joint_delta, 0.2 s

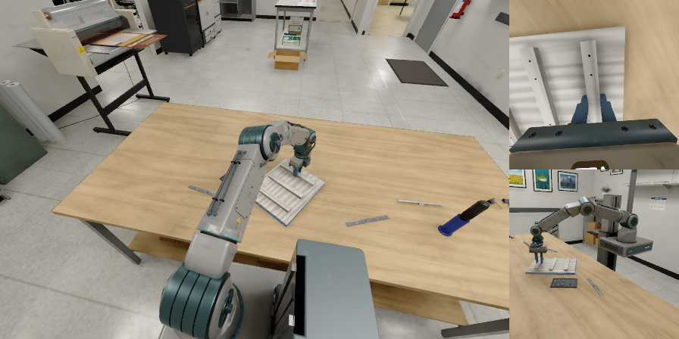R joints 97 70 -25 58 28 57 91, -151 -638 37, 0 1 -100, -55 -84 0, 21. Torso joints 534. Base. Head -80 47. Camera -63 71 786, 12 -67 -73, -98 -17 0

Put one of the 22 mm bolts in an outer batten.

R500503501499501499500479 B500500500
